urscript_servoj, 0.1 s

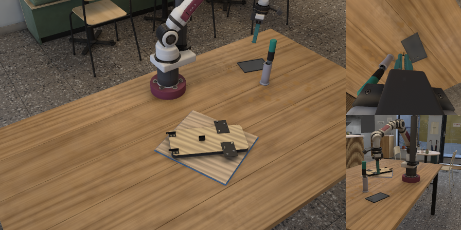R joints -78 38 76 -27 85 -165, 99 438 177, 2 -12 -99, -63 77 -10, 6. Camera 1183 -754 1045, -63 42 -65, 55 83 0
servoj([-1.3699, 0.6660, 1.3337, -0.4729, 1.4889, -2.8754])
rq_move(236)

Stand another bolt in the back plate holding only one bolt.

servoj([-1.3503, 0.5900, 1.3926, -0.6029, 1.5978, -2.8025])
rq_move(255)
